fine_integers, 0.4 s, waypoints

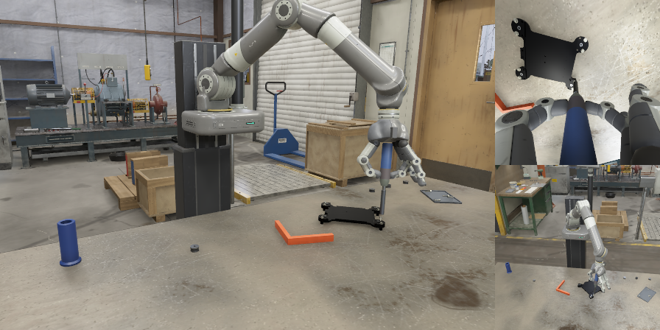R 652 283 150, 11 -7 -99, 56 83 0, 22, tips 0 -26 157, 30 103 174, 0 20 159, -30 95 176. Base. Camera 1360 -598 426, -85 48 -22, 49 87 0
65224,28327,14952,8807,28831,-567,2245,0,-2560,15715,3034,10273,17354,0,2014,15944,-3034,9455,17629,0,0,0

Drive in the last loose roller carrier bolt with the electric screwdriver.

65197,28283,14619,8815,28825,-649,793,0,-1074,15019,3034,10801,16997,0,-443,14512,-3034,9453,17632,22,2,-1
